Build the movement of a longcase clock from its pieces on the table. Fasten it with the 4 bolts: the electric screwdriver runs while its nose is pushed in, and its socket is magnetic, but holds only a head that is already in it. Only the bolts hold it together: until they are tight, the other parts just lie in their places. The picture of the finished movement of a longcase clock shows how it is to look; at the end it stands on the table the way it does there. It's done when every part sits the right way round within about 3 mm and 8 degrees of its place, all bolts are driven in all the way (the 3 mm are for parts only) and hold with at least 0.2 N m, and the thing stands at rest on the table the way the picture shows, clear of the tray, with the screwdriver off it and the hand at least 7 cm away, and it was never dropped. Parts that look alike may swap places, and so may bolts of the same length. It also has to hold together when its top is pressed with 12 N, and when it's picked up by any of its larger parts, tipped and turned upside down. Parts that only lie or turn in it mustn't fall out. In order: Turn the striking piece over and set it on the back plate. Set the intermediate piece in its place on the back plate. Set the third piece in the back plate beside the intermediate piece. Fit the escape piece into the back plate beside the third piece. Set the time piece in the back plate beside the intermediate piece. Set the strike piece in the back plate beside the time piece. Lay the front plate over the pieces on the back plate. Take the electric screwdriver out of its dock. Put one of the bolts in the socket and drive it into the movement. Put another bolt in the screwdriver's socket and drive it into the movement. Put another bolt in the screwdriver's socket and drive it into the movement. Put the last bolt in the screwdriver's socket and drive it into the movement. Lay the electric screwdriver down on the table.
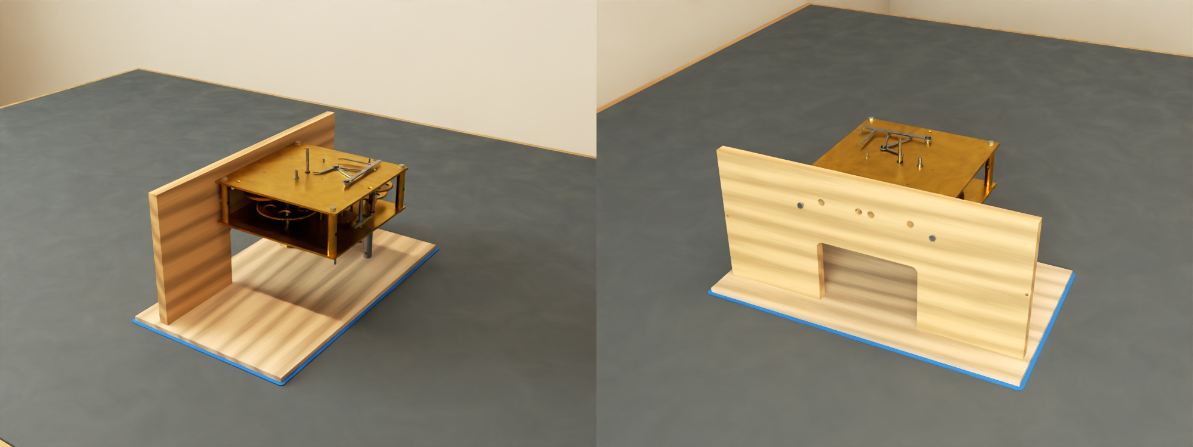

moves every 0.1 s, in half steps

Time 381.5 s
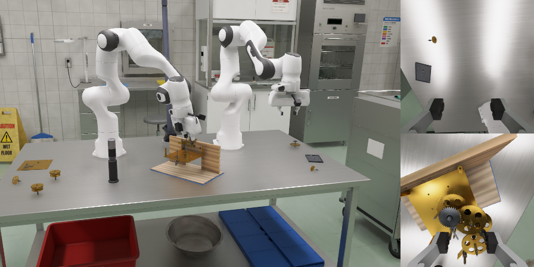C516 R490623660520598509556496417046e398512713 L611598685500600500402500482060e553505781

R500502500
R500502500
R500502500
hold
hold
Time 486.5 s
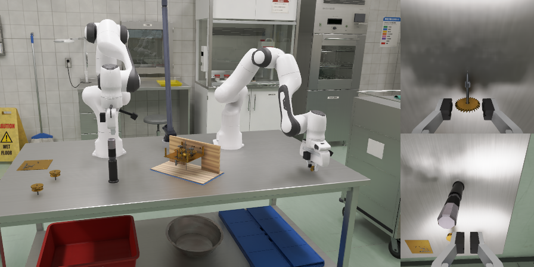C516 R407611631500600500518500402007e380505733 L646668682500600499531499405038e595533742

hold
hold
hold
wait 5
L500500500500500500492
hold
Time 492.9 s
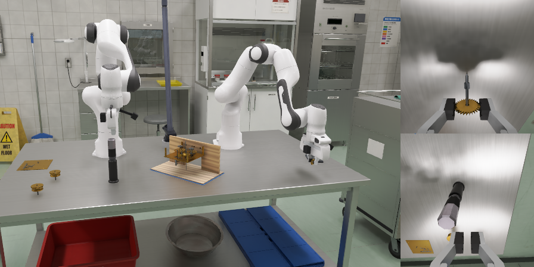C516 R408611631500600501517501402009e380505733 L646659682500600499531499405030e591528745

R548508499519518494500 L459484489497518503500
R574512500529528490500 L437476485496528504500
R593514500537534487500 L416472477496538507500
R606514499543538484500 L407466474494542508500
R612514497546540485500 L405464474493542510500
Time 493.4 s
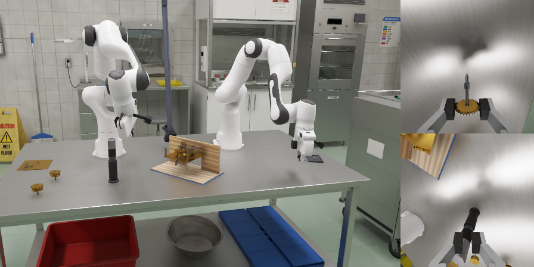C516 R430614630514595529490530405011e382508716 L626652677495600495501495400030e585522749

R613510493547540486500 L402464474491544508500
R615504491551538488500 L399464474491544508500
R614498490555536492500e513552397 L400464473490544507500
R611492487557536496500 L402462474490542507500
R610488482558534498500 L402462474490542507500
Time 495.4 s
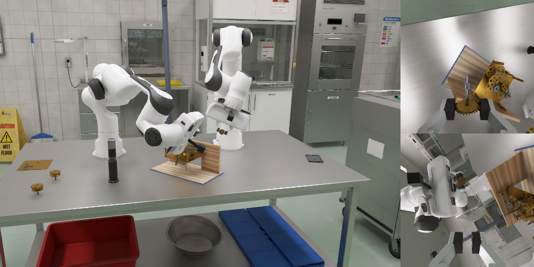C516 R499605620552516584450585515011e400558663 L525612650464590476407464506030e545507762

L403460475477538499500
L402458474477538499500
L402458474476538498500
L409460476477536499500
L416462480477532499500e515504481
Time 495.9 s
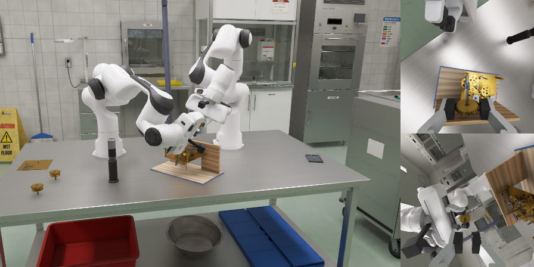C516 R499605620552516584450585515011e400558663 L500602644457586472415471544030e544508760

L434470482482526501500
L452478487487518501500
L472488491493510501500
hold
hold
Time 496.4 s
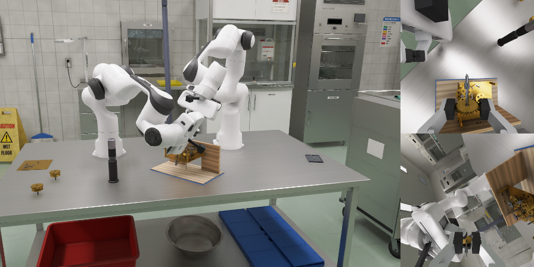C516 R499605620552516584450585515011e400558663 L491598642453583471421475556030e547509757

hold
hold
hold
L500500500
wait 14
R493494507
R483486514
R472478520
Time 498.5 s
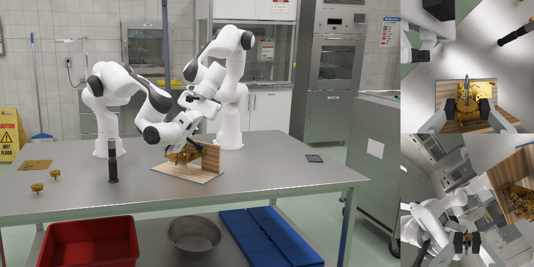C516 R496603622552516584450585515011e399555664 L491598642453583471421475555030e547509757

R467476526
R464474526501498499500
R465474527
R467476526
R469474526499498499500
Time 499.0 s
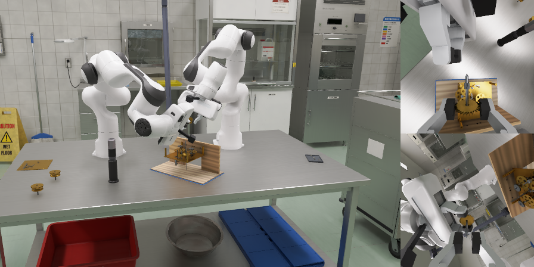C516 R488597629552515584450586515011e392543669 L491598642453583471421475555030e547509757

R478482523
R489490521
R501496518
R507500516
R509502516
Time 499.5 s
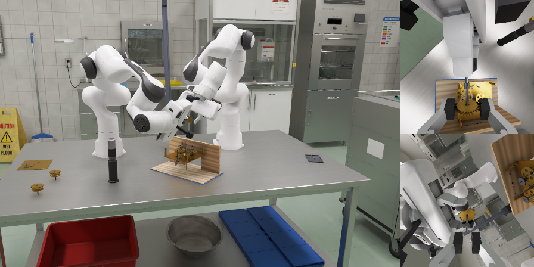C516 R486595634551515584451586515011e390537673 L491598642453583471421475555030e547509757

R509502513
R507500507
hold
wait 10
R501502501
hold
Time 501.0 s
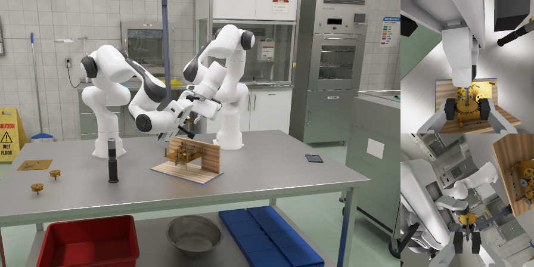C516 R488595636551515584451586515011e391537673 L491598642453583471421475555030e547509757

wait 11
R500500500500500500489
hold
hold
hold
hold
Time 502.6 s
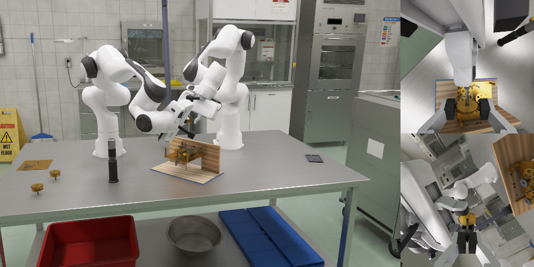C516 R488595636551515584451586515003e391537673 L491598642453583471421475555030e547509757

hold
hold
hold
hold
hold
L500500500500500500514
L500500500500500500508
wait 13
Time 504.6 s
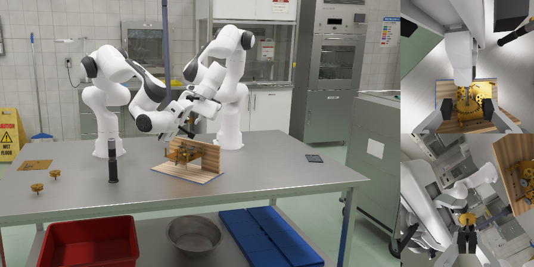C516 R488595636551515584451586515003e391537673 L491598642453583471421475555038e547509757

L501498501
L506490503
L510482505
L515474508
L517470512
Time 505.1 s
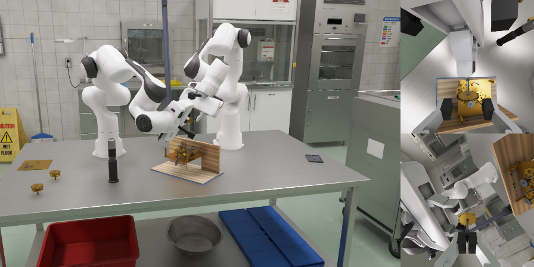C516 R488595636551515584451586515003e391537673 L493594643453583470421475555038e543508761

L521462513
L525458515
L521462513
L514476509
L506490503
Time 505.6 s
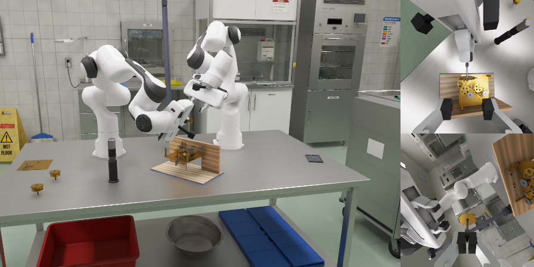C516 R488595636551515584451586515003e391537673 L498586646453583470421475555038e530507773

L503496500
hold
hold
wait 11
R497506506496500501500 L508502503501498499500
R495516515486498502500 L522502509504496496500
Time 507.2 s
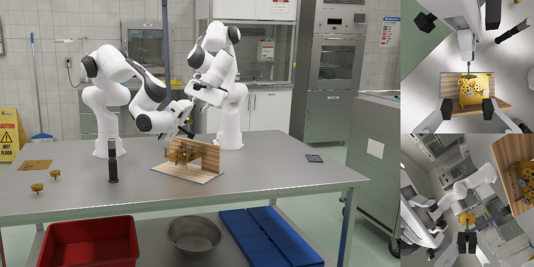C516 R487596637551517584450586513003e391536674 L499586646454584471420475554038e530508773

R492532529472494505500 L543502517507490493500
R489548543457492507500 L564502525513486491500
R486558552449490510500 L582504530517484489500
R484564556442488511500 L594504533519482488500e470508523
R481564556439488513500 L596504536519480485500
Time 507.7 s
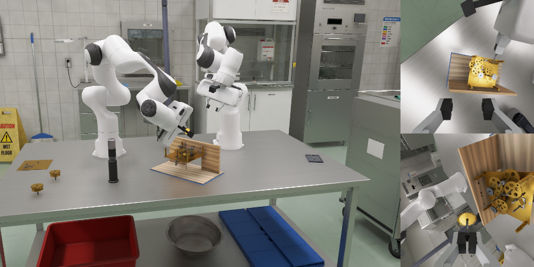C516 R484610649542552574446580474003e392525686 L518586654465591476411476540038e524509779

R480562557439488513500 L598504537520480484500
R476556550440486515500 L599502539520480484500
R470546541441482516500 L599502539520480484500e479508504
R466536534444478519500 L601500537519480482500
R465532530444476522500 L601498537516480482500
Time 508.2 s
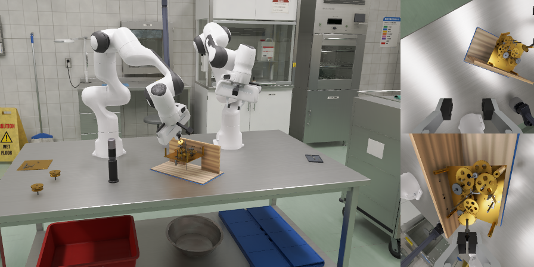C516 R477623660523587543445548431003e393513706 L544587663482597487403484519038e518511782

R466532529446478521500 L599496536515478481500e482508495
R468528527448480521500 L598496537515478481500
R472524523458482517500 L594496536516480482500
R481516518470486512500 L585496533513482485500e492504486
R490510510481492506500 L566496526510486488500
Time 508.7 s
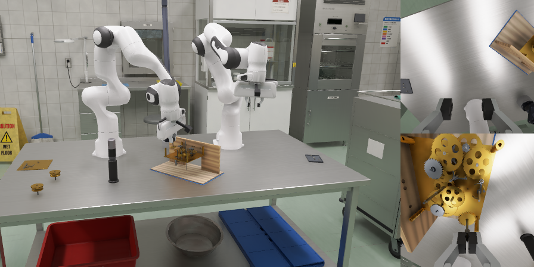C516 R470629665505599510454512412003e392509719 L567586672497600497400497500038e515512779

R497504506 L545500518507490490500
L527502511
hold
L503500500501500499500
hold
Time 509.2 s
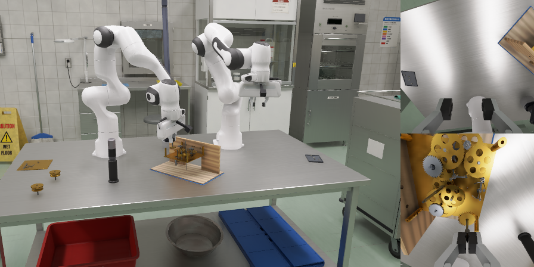C516 R470629666505600508454509412003e392508720 L572586674501600500400501497038e515512778

hold
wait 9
R500504500
R501512499
R501522499
R501526499
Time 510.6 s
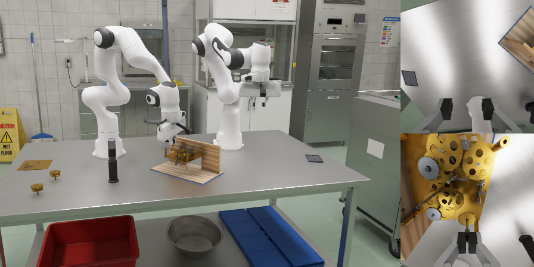C516 R470632665504600508454510412003e393509717 L572586674501600500400501497038e515512778

R501526499
R507522496
R514516495
R521510494
R523504492
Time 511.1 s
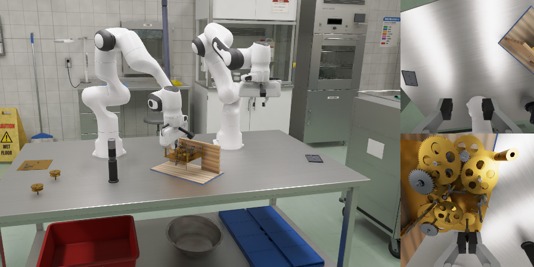C516 R473637664504600509454510412003e396511712 L572586674501600500400501497038e515512778

R524502491
R524500491
R522504491
R516504493
R507504496
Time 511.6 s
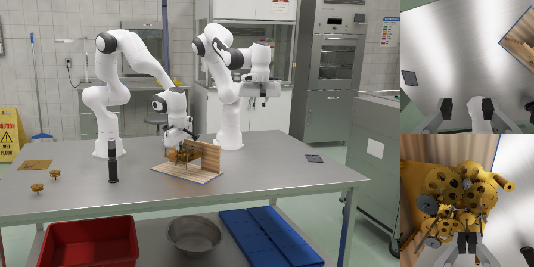C516 R478637662504600508454510412003e398514708 L572586674501600500400501497038e515512778

hold
hold
R500500500
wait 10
R500502500
hold
R500504503
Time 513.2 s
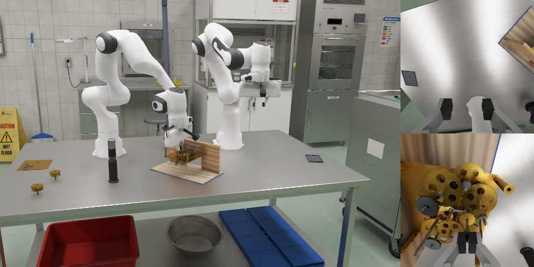C516 R478638662505600508454510412003e398514707 L572586674501600500400501497038e515512778

hold
hold
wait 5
R499502499
hold
hold
